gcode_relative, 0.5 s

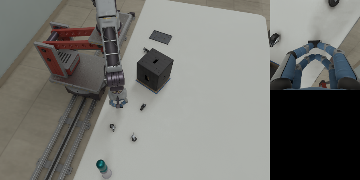R 543 -512 50, -4 7 -100, -92 -39 0, 9, tips 18 -11 147, 18 14 147, -18 6 146, -18 -6 146. Base. Camera 780 -999 1001, -15 52 -84, 96 28 0

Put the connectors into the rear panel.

G91 G1 X4.7 Y10.3 Z27.5 A0.0 B0.0 C3.7 S0.0
